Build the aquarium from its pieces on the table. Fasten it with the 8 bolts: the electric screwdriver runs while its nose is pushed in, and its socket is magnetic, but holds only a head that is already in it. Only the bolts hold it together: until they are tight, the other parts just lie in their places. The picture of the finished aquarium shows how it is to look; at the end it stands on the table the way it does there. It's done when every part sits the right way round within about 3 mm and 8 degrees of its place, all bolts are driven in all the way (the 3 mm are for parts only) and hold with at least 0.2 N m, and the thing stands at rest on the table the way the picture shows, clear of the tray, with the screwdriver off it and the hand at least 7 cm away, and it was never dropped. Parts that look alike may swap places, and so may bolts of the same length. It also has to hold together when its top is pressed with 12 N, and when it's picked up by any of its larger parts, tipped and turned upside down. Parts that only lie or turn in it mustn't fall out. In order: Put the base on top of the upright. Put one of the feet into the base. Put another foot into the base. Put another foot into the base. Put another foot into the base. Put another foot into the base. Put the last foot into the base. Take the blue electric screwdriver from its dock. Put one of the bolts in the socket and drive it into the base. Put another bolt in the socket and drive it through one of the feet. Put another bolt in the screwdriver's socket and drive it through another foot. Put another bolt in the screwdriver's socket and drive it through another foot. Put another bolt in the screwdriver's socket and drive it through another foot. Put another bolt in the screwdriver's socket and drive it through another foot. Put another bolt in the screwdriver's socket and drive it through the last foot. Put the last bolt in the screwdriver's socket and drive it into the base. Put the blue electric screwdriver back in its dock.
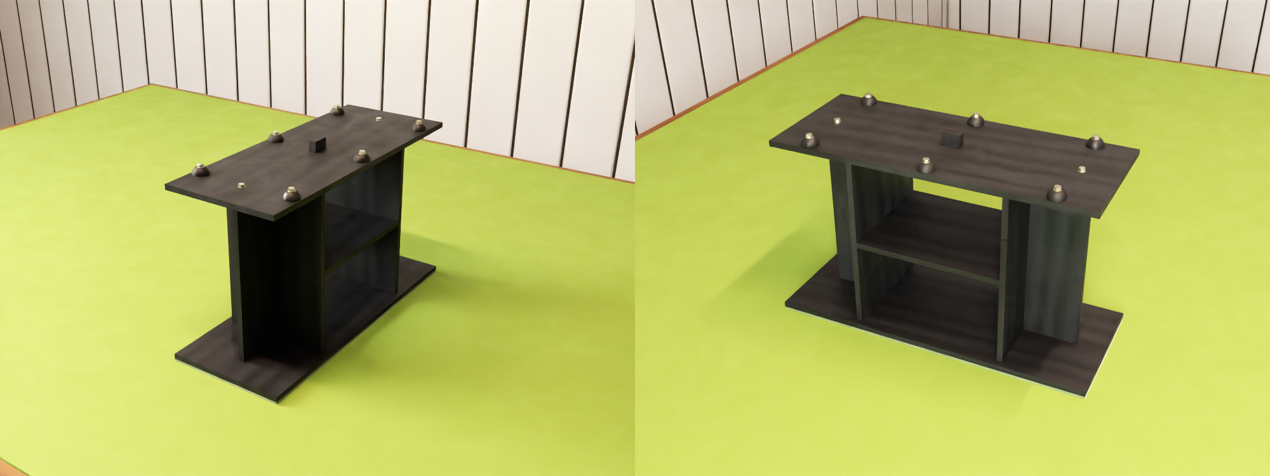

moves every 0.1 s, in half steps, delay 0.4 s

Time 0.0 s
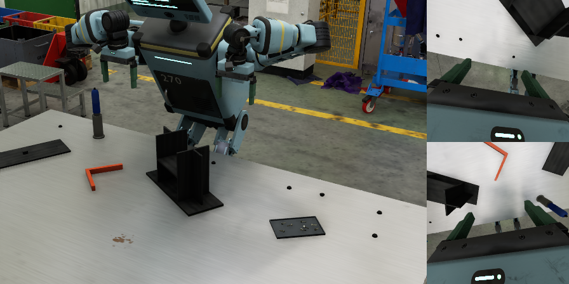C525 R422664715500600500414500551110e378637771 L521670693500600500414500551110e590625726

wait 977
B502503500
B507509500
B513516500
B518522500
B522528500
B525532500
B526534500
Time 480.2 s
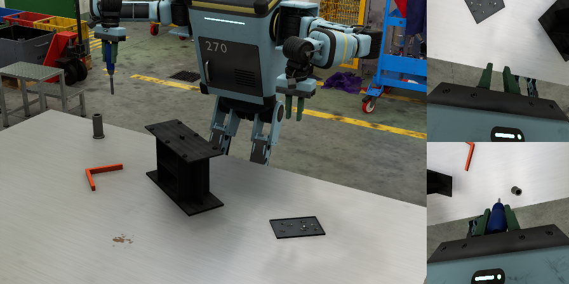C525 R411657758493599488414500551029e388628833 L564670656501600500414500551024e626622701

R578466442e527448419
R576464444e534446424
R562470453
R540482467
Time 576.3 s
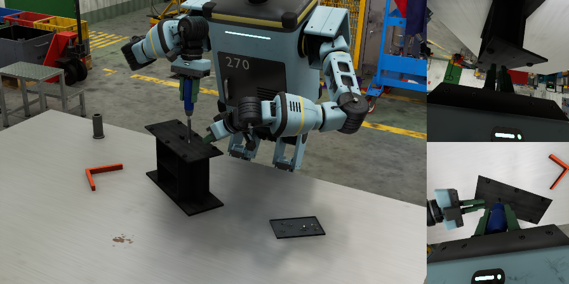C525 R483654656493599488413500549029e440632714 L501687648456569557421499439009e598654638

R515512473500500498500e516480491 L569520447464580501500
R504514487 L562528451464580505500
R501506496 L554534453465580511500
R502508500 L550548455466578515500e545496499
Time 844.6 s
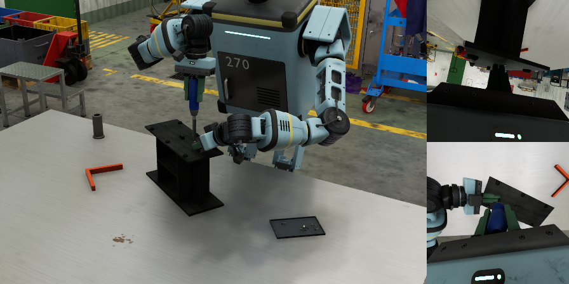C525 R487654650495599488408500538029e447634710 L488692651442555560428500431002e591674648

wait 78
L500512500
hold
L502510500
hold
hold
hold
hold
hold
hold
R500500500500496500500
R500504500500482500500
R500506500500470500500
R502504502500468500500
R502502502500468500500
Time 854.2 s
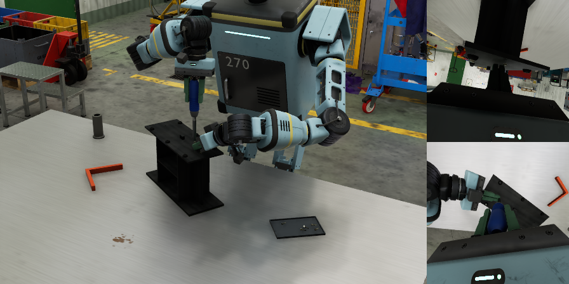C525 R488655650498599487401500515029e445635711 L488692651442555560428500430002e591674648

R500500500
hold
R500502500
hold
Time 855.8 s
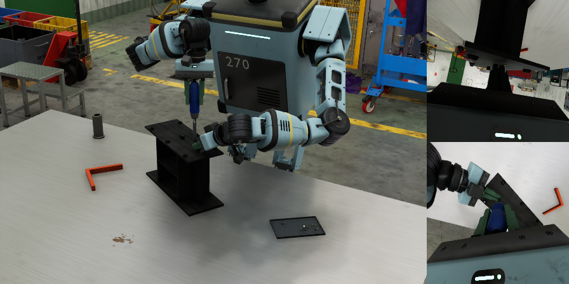C525 R488656650500599487400500502029e444636711 L488692651442555560428500430002e591674648

hold
hold
hold
hold
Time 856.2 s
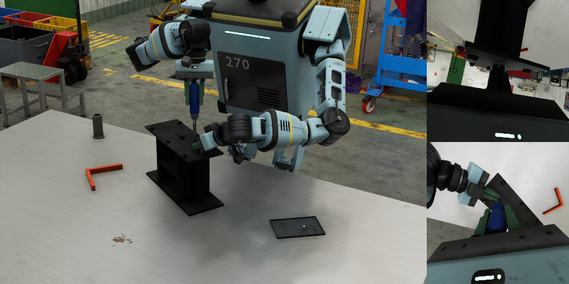C525 R488657650500599487400500502029e444636711 L488692651442555560428500430002e591674648

Re517530495
hold
hold
hold
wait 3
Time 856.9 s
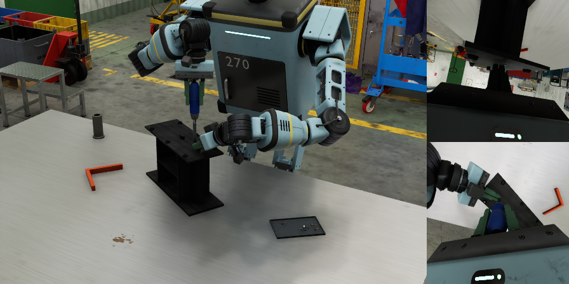C525 R488657650499599487400500502029e447640711 L488692651442555560428500430002e591673648

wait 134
L502504500
L502500500
hold
L500500500500500500515
L500500500500500500508
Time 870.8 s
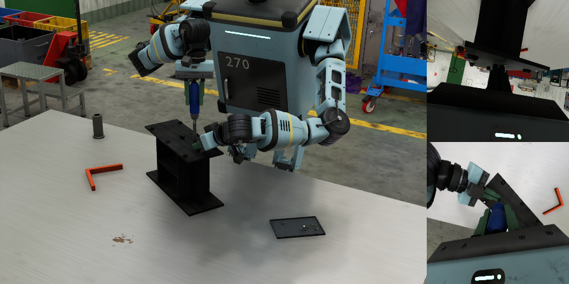C525 R488657650500599487400500502029e447640711 L488692651442555560428500430002e591673648

hold
hold
R500498500 L502498500
R500486498e494482499 L510490490
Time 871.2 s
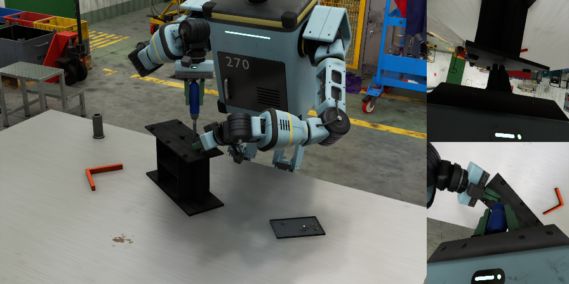C525 R488657650499599487400500502029e447640711 L489692651442556559428500430009e591673648

R497472495e492460500 L520480480
R485470475e492444500 L546474466493492493500
R474476452e498436498 L573474455485484485500
R471492447500500500500e501448496 L593492453478478474500
R474498452e504460497 L601504455475474468500
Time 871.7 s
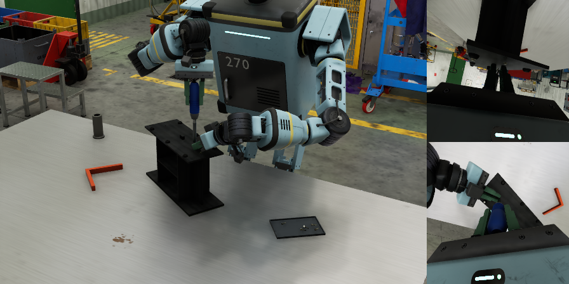C525 R488655650500599487400500502029e446636710 L490691650442556559428500430009e592672647

R482506469 L604512459474474464500
R491508485498500500500e500488502 L604512459476472462500
R499512494 L604518461478472462500
R498508498 L604526461480472459500
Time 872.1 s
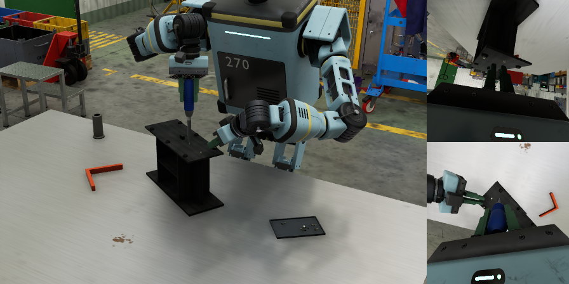C525 R483652641500599487400500502029e446625709 L506687640444571544438500422009e609665643

R500508500 L601540463482470459500
L595552467485470456500
L591564467487472456500
L587570468489472455500
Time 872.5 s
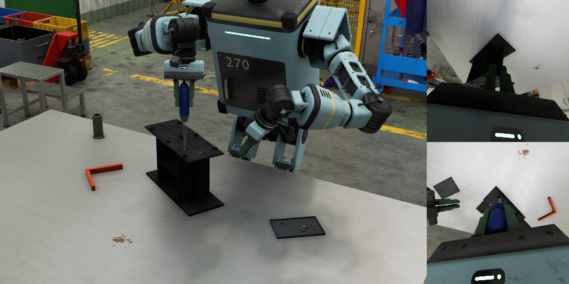C525 R481654637500599486400500502029e446623709 L529690632461590519456500410009e624657643

L588570470491472455500
L588568472493472455500e498504502
L587568474497470456500
L585568475499470455500
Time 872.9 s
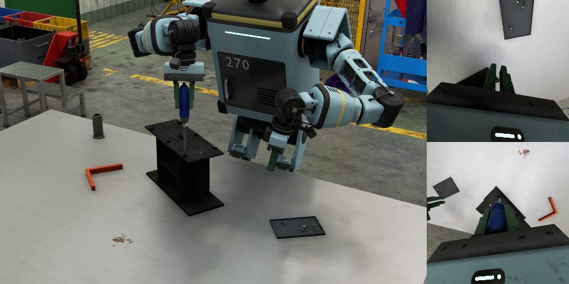C525 R481654637500599486400500502029e446624709 L550702624489599503477500403009e630656645

L578572480500474459500
L568574484501478463500
L545566491501486475500
L520554496500494490500
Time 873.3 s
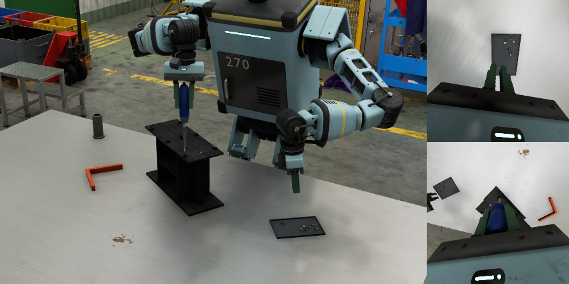C525 R481654637500599486400500502029e446624710 L569717618522598501500501400009e628658645

L504536499
L500526502
L500516500
L498510500500500500500
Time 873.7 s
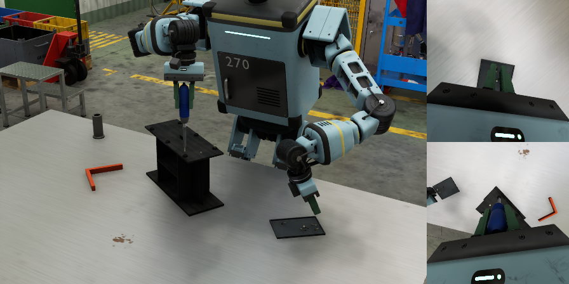C525 R481654637500599487400500502029e446624710 L581732615543590506514500401009e624664646

L498506500e497496496
L500504500
hold
hold
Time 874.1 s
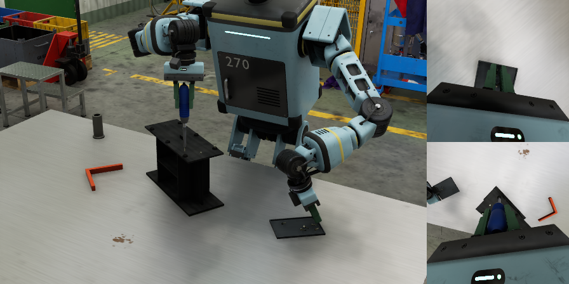C525 R481654637500599487400500502029e446624710 L581737615543590506514500401009e623665647

hold
hold
hold
hold
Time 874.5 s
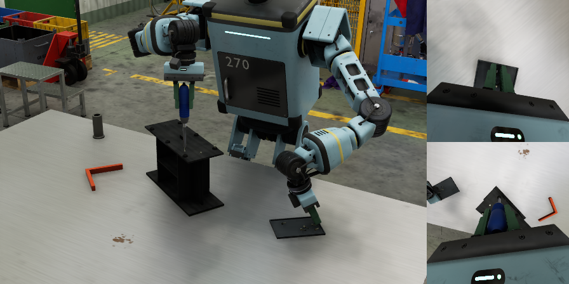C525 R481654637500599487400500502029e446624709 L581737615543590506514500401009e623665646

Re504516497
Re511534494
R502500500e516544491
Re521542492
Re523544491
Re525538493
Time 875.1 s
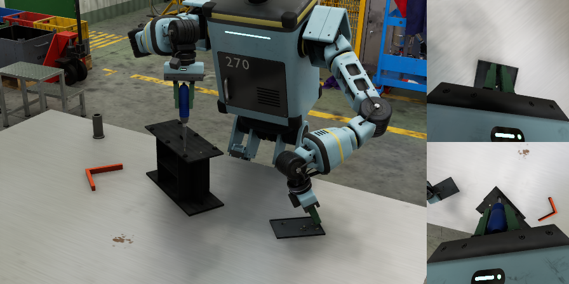C525 R481654637500599487400500502029e447627709 L581737615543590506514500401009e623665646

Re519530494
hold
hold
hold
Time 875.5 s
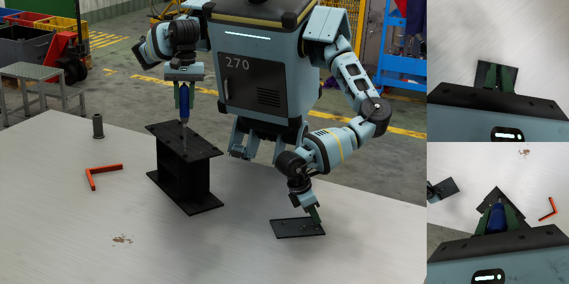C525 R481654637500599486400500502029e451634707 L581737615543590506514500401009e623665646

hold
hold
hold
hold
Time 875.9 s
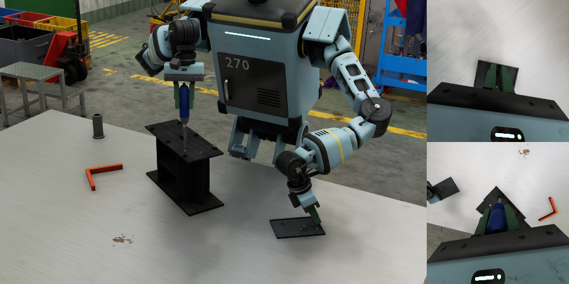C525 R481654637500599486400500502029e453638706 L581737615543590506514500401009e623665646

hold
hold
hold
hold
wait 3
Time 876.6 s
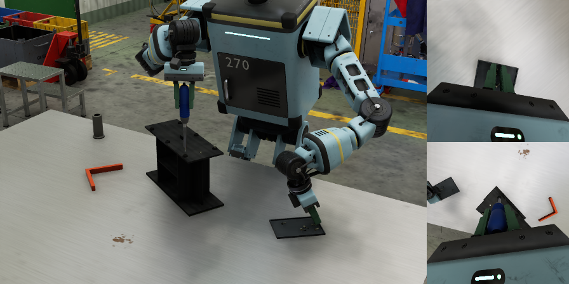C525 R481654637500599486400500502029e453638706 L581737615543590506514500401009e623665646

hold
hold
hold
hold
hold
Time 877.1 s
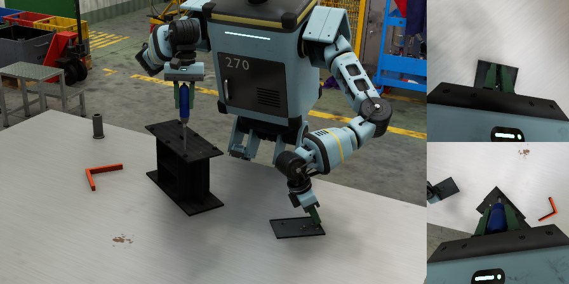C525 R481654637500599486400500502029e453638706 L581737615543590506514500401009e623665646

hold
hold
hold
hold
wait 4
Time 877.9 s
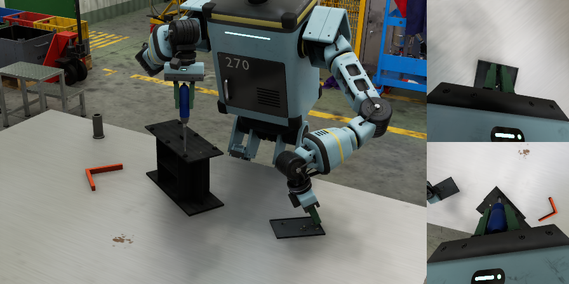C525 R481654637500599486400500502029e453638706 L581737615543590506514500401009e623665646

hold
hold
hold
hold
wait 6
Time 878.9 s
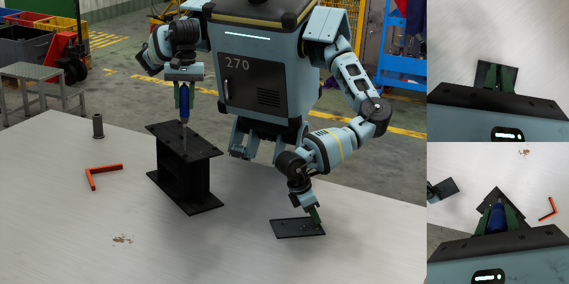C525 R481654637500599486400500502029e453638706 L581737615543590506514500401009e623665646

hold
hold
hold
hold
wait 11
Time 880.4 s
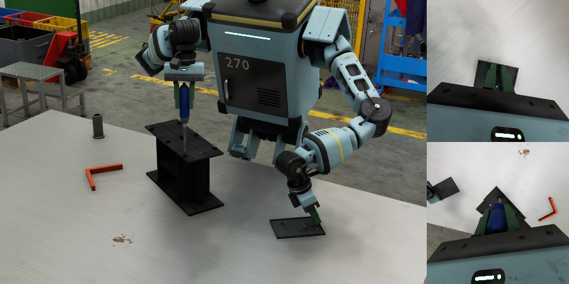C525 R481654637500599486400500502029e453638706 L581737615543590506514500401009e623665646

hold
hold
hold
hold
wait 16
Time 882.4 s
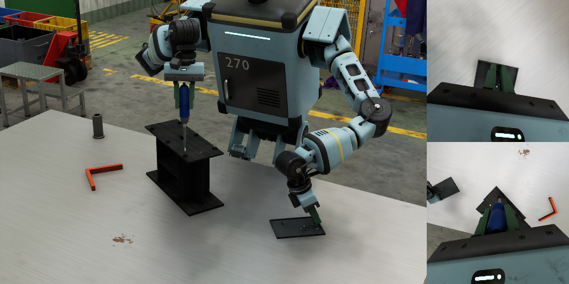C525 R481654637500599486400500502029e453638706 L581737615543590506514500401009e623665646

hold
hold
hold
hold
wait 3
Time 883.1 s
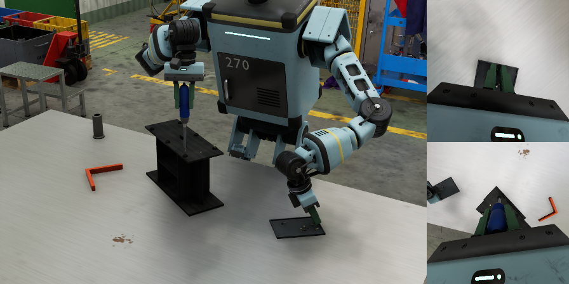C525 R481654637500599486400500502029e453638706 L581737615543590506514500401009e623665646

hold
hold
hold
hold
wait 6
